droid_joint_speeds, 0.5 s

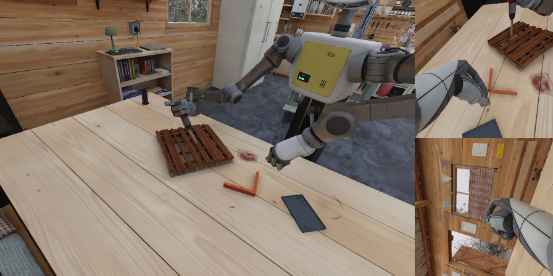R joints 34 20 -6 75 135 -33 11, 776 -103 299, 5 85 53, 100 -5 0, 0, tips 25 83 120, 26 83 99, 6 42 73, -12 36 67. L joints 83 73 -99 118 83 -36 48, 593 227 179, -32 -17 -93, -89 39 24, 0, tips 19 -46 122, 20 -57 123, 7 -48 69, -11 -46 61. Torso joints 729. Base. Camera 1104 475 605, -50 -65 -57, -83 55 9

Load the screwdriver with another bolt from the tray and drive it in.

[0.15, -0.23, -0.13, -0.17, 0.06, 0.24, 0.21, 1.00, 0.000, 0.000, 0.000, 0.000, 0.000, 0.000, 0.000, 0.000, 0.000, 0.000, 0.000, 0.000, -0.31, 0.04, 0.12, -0.03, -0.79, 0.16, 1.09, 1.00, 0.000, 0.000, 0.000, 0.000, 0.000, 0.000, 0.000, 0.000, 0.000, 0.000, 0.000, 0.000, 0.000, 0.000, 0.000, 0.000]
